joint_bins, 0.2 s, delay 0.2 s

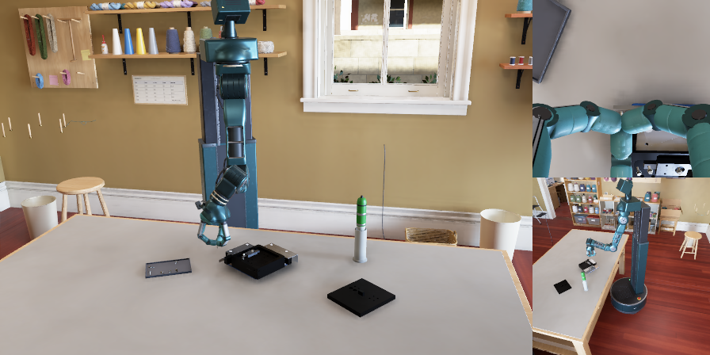R joints 13 13 102 -40 -102 -115, 432 -154 827, 0 0 -100, 3 100 0, 1, tips 0 -8 136, 7 4 136, -8 4 136. Torso joints 668. Base. Camera 1950 -385 1548, -92 25 -30, 27 96 -3

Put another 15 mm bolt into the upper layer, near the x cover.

107 135 121 128 129 127 1 128 128 128 128 128 128 128 128 128 128 128 128 128
